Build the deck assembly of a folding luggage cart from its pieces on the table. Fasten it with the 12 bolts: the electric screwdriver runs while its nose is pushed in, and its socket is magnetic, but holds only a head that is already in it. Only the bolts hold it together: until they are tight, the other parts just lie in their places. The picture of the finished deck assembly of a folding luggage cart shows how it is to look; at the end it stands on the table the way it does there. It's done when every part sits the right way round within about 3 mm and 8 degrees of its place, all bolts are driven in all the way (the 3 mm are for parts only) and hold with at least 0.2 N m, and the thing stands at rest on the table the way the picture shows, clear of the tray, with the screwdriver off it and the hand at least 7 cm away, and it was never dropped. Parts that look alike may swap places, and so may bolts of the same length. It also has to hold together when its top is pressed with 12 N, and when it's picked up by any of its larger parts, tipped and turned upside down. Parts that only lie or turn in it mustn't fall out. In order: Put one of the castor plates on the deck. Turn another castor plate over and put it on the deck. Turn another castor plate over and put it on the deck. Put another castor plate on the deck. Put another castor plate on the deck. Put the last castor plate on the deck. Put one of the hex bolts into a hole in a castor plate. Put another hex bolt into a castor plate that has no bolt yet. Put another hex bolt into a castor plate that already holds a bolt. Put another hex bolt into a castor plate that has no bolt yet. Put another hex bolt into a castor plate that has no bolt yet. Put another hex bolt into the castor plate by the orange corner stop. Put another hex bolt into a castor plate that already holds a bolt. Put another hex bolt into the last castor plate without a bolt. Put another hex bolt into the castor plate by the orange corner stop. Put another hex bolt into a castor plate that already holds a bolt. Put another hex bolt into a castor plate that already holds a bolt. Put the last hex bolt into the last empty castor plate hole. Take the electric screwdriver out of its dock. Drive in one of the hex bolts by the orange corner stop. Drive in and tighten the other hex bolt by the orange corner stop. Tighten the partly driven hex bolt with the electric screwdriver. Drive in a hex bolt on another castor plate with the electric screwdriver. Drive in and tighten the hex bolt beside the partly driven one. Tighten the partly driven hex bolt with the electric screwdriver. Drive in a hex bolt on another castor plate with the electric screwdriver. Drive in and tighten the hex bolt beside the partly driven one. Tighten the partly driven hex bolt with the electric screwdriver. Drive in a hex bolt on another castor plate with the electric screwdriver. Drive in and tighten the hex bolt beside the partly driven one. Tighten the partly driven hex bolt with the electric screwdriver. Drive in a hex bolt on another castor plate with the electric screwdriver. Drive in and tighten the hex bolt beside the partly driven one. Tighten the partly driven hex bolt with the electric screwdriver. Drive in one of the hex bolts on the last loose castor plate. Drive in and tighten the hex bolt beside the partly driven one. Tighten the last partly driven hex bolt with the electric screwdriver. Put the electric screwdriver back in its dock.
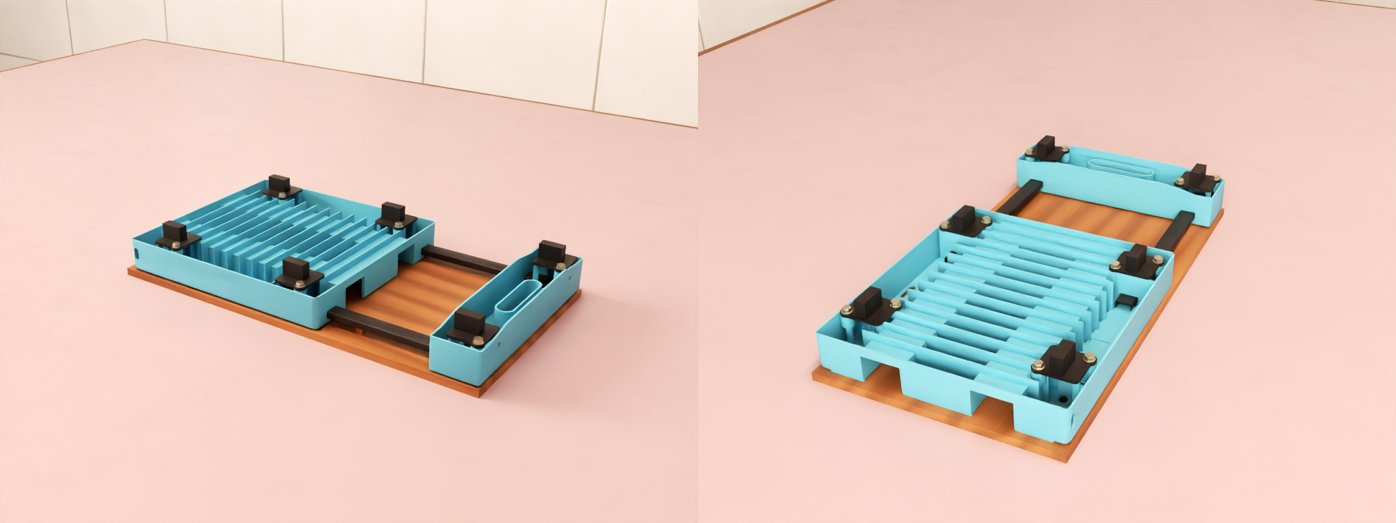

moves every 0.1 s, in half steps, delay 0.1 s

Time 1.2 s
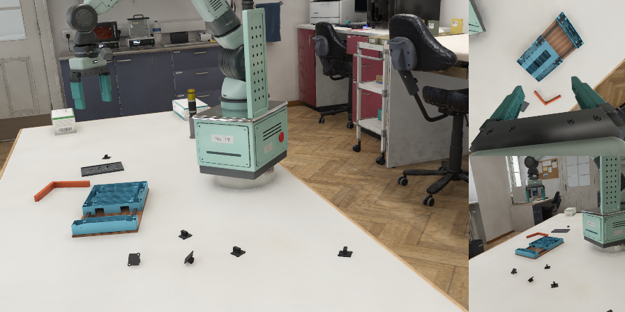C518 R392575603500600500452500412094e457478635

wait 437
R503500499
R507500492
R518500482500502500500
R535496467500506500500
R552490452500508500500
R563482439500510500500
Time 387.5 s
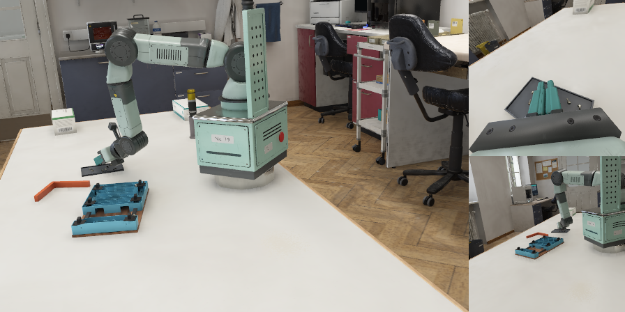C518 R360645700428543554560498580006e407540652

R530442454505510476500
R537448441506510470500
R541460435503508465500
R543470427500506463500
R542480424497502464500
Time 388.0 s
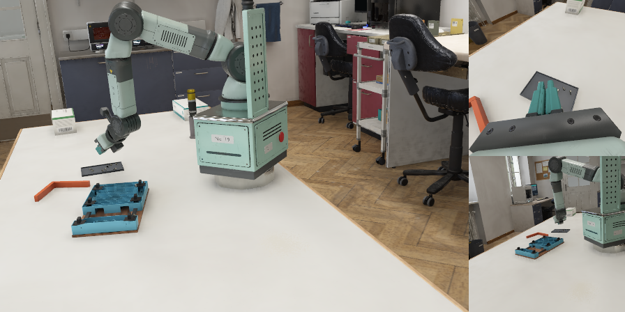C518 R368632687444556561563481575006e415520638

R544488418495500464500
R542494418493498465500
R544498412489494463500
R543502416488492465500
R542502413487492467500
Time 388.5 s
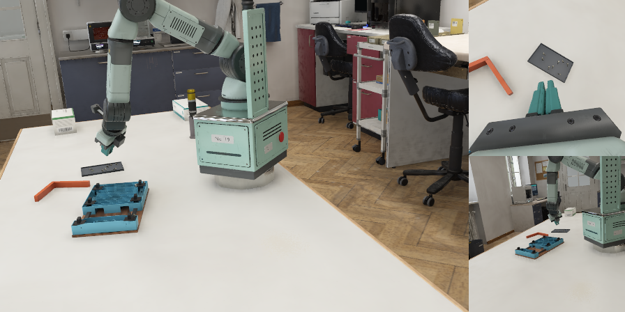C518 R379629665464574557553466578006e426508627

R543502410485490468500
R544502408483488467500
R542504411482486469500
R542506407480484470500
R542508411481484473500
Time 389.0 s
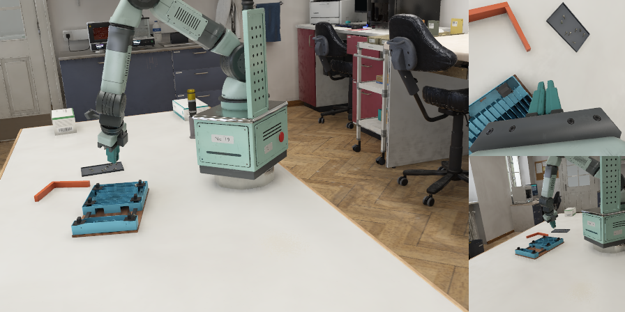C518 R390629642483589543534465587006e428502632

R543510410478482474500
R542510411477482476500
R540510411477482478500
R542512411477480478500
R541514415476478479500
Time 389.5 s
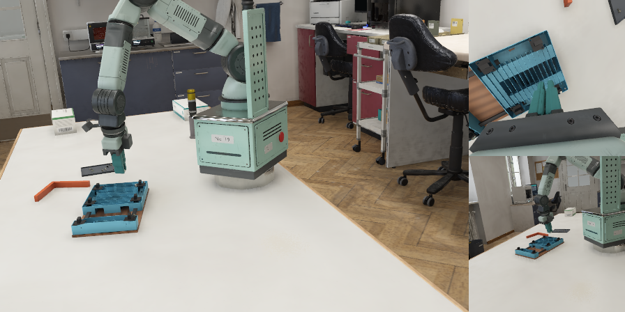C518 R401631618498597523512477597006e426503637

R539514419477480482500
R538514427478482485500
R531510439481484488500
R520506461486490492500
R513504479493494495500
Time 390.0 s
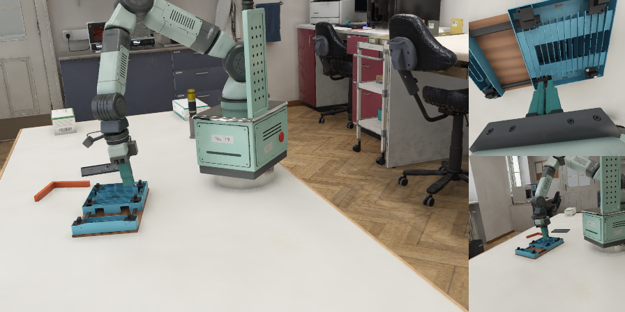C518 R411634597511599505493496600006e420510640

hold
R501502498498500499500
hold
R500500500
hold
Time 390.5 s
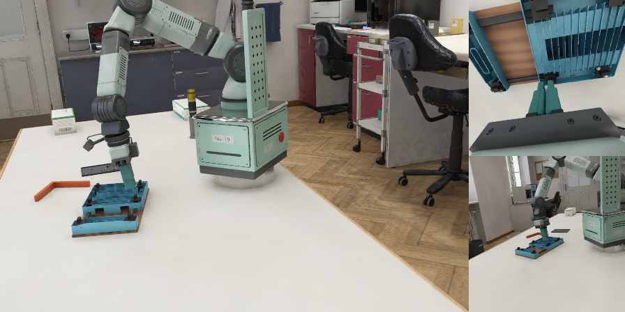C518 R412635594513599501490500600006e419511641

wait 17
R496504500
R492512499
R486520498
R482526497
R486526498
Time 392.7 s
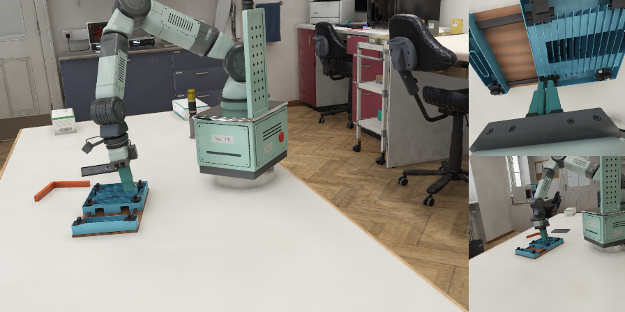C518 R411637594513599501490500600006e418514640

R494524500502498501500
R497516501
R500508500500500500500
hold
R500502500
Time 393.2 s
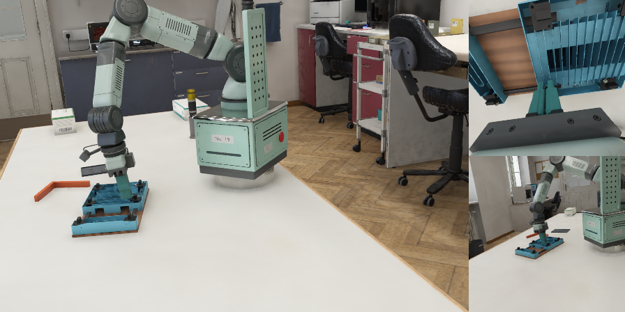C518 R409642594513599502489499599006e416518639

hold
hold
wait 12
R499502497
R499504497
R500504500
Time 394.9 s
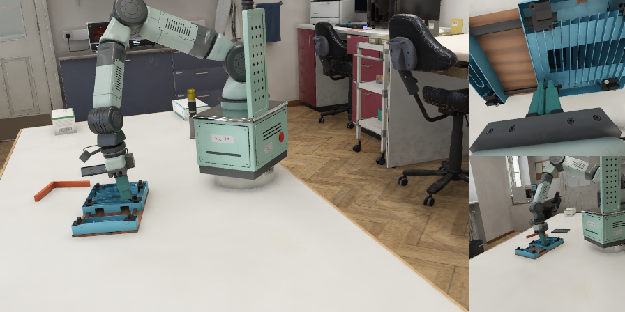C518 R409643594513599502490500599006e416518639

hold
hold
R500502500
hold
R500502500
R500502500
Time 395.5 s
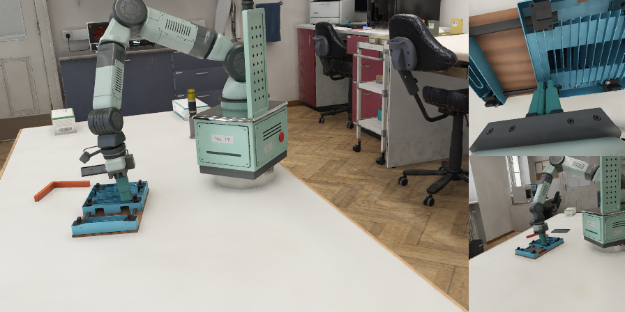C518 R409644594513599502490500599006e416519638

R500504500
hold
R500504500
hold
hold
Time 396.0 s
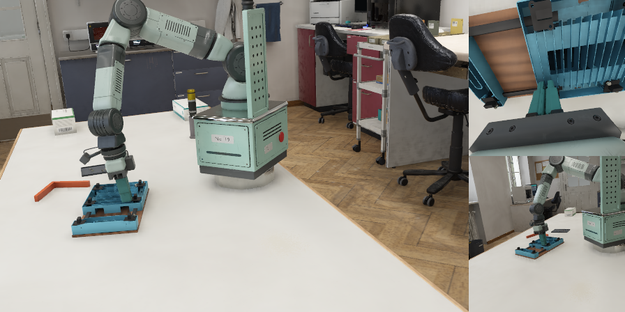C518 R409644594513599502490500599006e415520638

hold
hold
hold
Re492508514
hold
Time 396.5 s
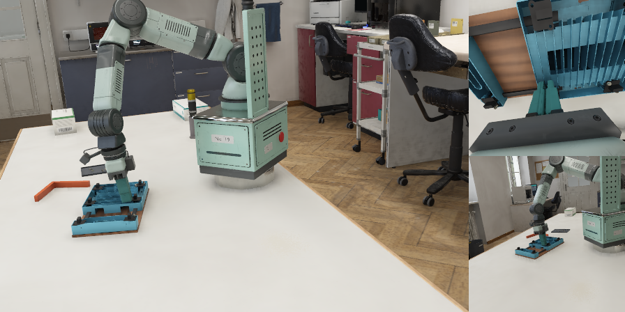C518 R409644594513599502490500599006e415520638

hold
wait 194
R500500500500500500514
R500500500500500500503
hold
R500498500
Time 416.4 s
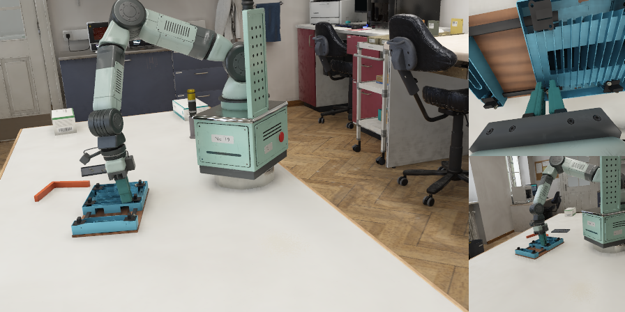C518 R409644594513599502490500599009e414521640

R500494500
R500488500
R499484504
R492482510500504504500
R482480523500508511512
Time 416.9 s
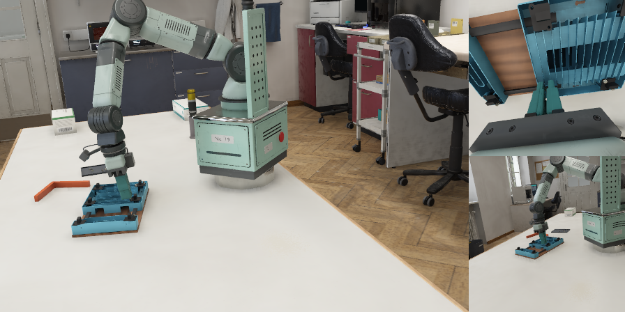C518 R409642595513599502490500600008e415519641

R469478539499512519500
R456480556498516525500
R451482562500520528500
R449484568501522529500
R451488569501520529500
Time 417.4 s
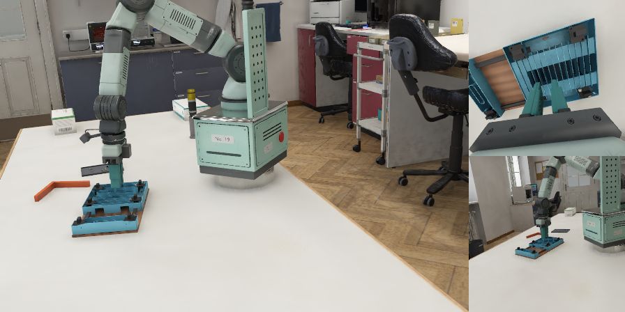C518 R399637607493600501504499600020e422508641

R453490567501520529500
R464492552502516522500
R480500539504510512500
R482500534504510510500e548520388
R478496532503510514500e553530379
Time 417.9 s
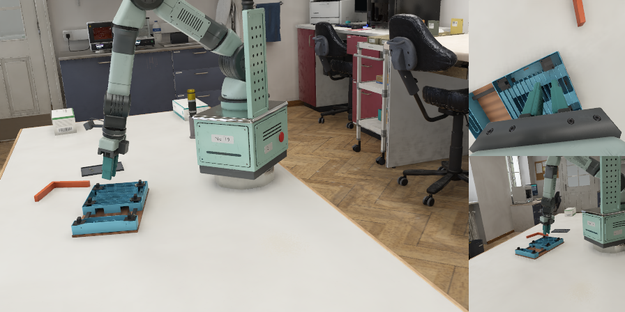C518 R390636622475597505519500598020e432502624

R469492539505512519500
R458496561507516525500
R454496572508520529500
R454496576510520530500
R455500579511522530500
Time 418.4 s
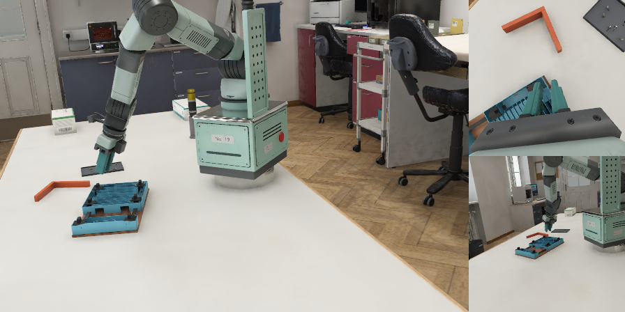C518 R380634636457589515533500594020e442515597

R457500580512522529500
R458502582514520529500
R463504582515520528500
R464508585516522526500
R465512587516522526500
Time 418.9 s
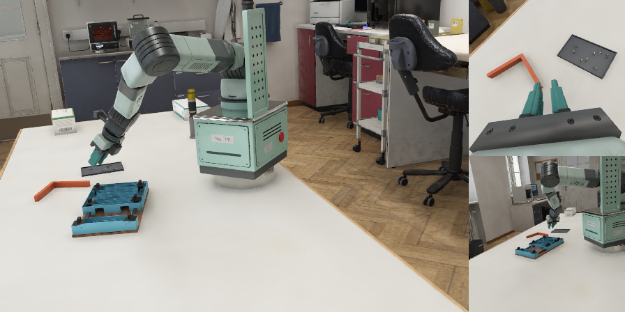C518 R369634657441573534550500587020e442540585

R467516588516522524500
R469520587518522525500
R470526589518522525500
R474532586519520523500
R480532572517518518500
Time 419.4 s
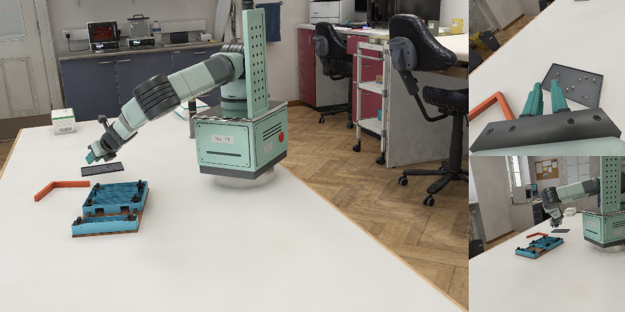C518 R360638680435552555565501576020e439570585

R485532554513514512500
R492528531508508507500
R498522516
R500514504
R501508503
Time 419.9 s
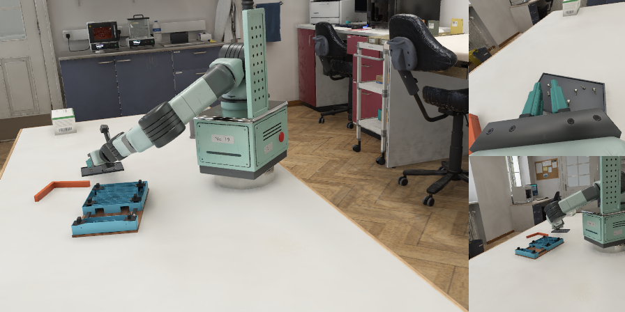C518 R357645690436542564571500570020e440590591

R502506501
hold
hold
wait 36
R498500499500498500490
R496502499500490500500
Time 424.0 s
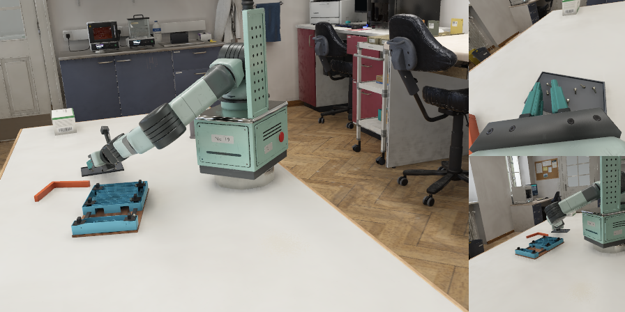C518 R357646690436542564571500570020e440591591

R496504500500480500500
R495508502500478500500
R495508502500482500500e506530513
R497508501e499514508
R499510502e496502505
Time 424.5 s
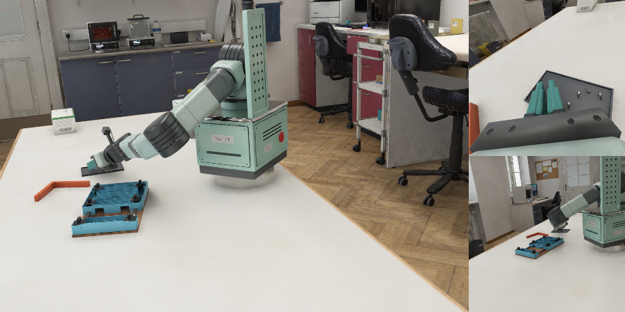C518 R356647690427542554560500580010e442597594

R500508500e495496502
R500506500e495494502
R500504500e495494502
R500504500e495494502
hold
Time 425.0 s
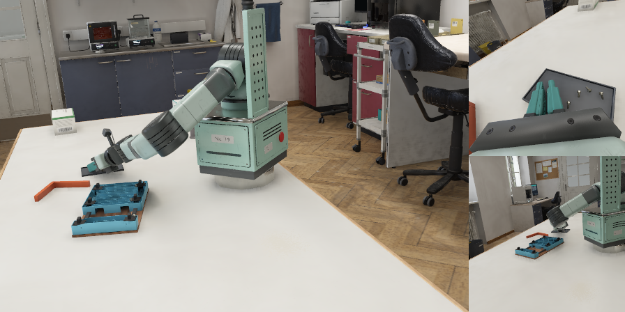C518 R356649690427542554559500580010e441597594

hold
R500500500500498500490
hold
R500500500500500500500
hold
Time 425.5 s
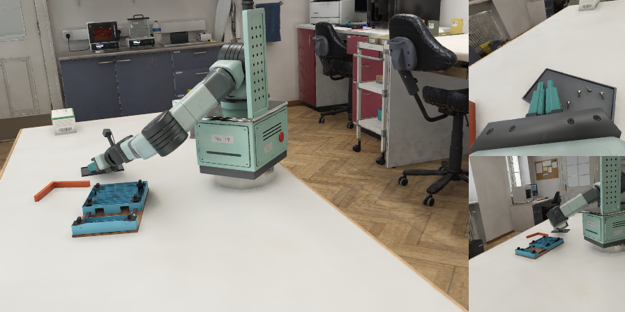C518 R356649690427542553559500581006e441597594

hold
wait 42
Re496494500
R500498500
R500492500e490482498
R501486498
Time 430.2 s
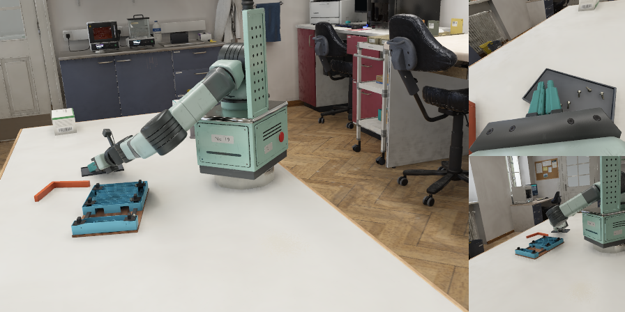C518 R356649690427542554559500581006e440596594

R499480491499498497500e486462492
R498472478496496494500
R499462459493494491500
R499456437491492485500
R501454423489488480500
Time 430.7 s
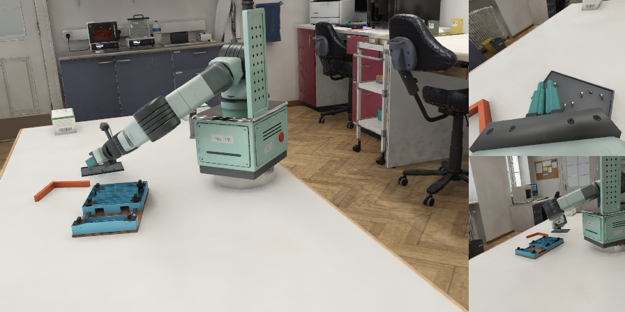C518 R356643685427546550557500582006e437583591

R503456417487486480500
R504462411486486477500
R503468406486486475500
R505476403487484473500
R507484402487484473500
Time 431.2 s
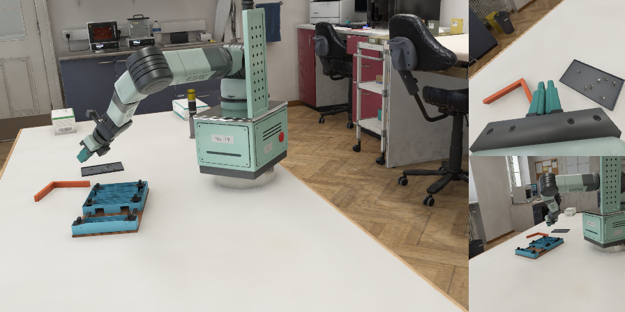C518 R356632663433565536547500588006e436549588

R510488401489486474500
R514490402489486474500
R514494402489486474500
R516496403490484472500
R516498403492484473500
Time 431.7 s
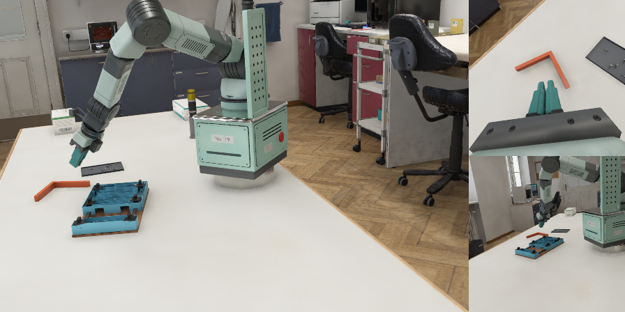C518 R359629637446582520534500594006e437519599

R517496405493484474500
R519498404493484474500e456472609
R522500403492484473500
R526504403492486471500
R527504401494486472500
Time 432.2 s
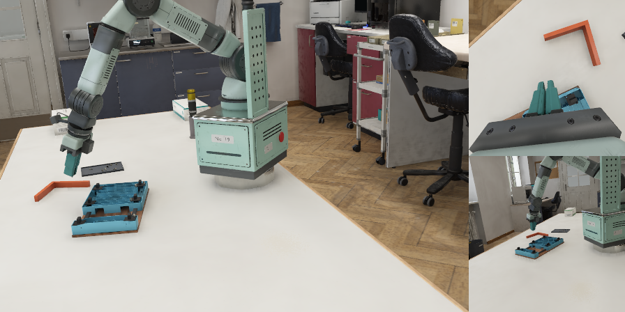C518 R364629611465593508520499598006e427507626

R529508402494484472500
R532510405496484473500
R534512406497486471500
R535512404499486471500
R533514408499484471500
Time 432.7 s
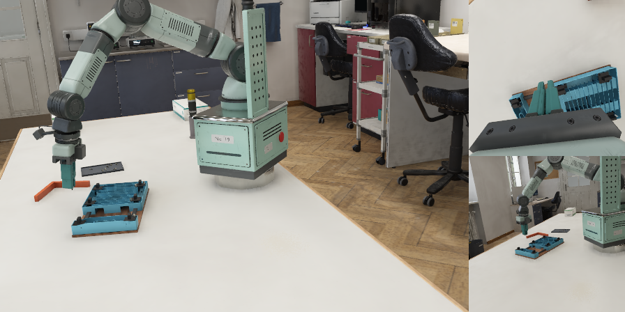C518 R371630585490599501506500600006e419518630

R535516408500484472500
R536518415500486474500
R535516424500488478500
R526512441500490483500
R517508464502494490500
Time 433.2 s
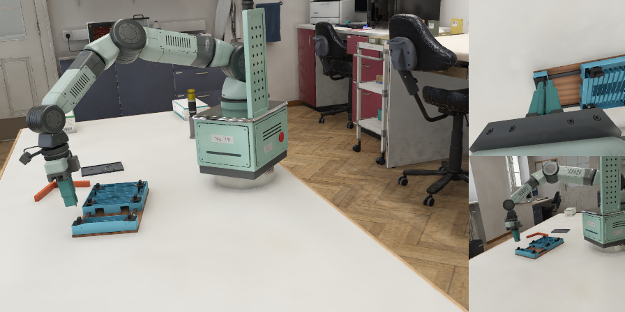C518 R380634562514599501493500600006e416537619

R507504483500498494500
hold
hold
R500500500
hold
hold
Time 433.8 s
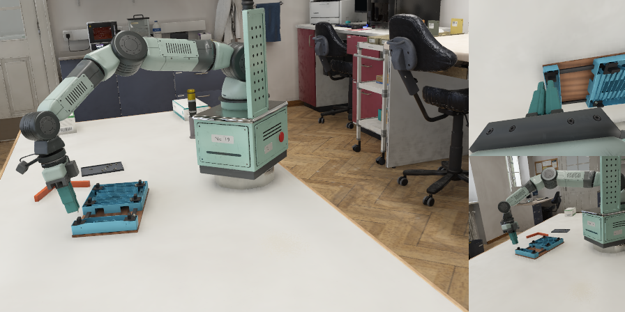C518 R382635557520598502490500600006e416543614

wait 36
R498502499
R494506500
R490514498
R484522498
R483528500
